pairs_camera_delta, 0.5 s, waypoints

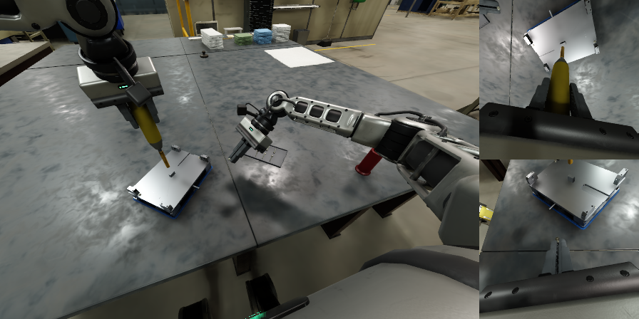R -19 -4 528, -63 73 27, -48 -64 60, 2. L -213 -90 375, -13 46 88, -88 35 -32, 34. Base. Head -18 47. Camera 456, 0 -68 -73

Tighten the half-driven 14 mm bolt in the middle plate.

R: position x=-32 y=+20 z=-32 rotation rx=-6.4 ry=-3.6 rz=+17.4 grip=-2 | L: position x=-63 y=+53 z=-39 rotation rx=-0.5 ry=-0.7 rz=+0.0 grip=-34 | base forward=+0 left=+0 turn_left=+0.0 | head pan=+0.1 tilt=+0.0
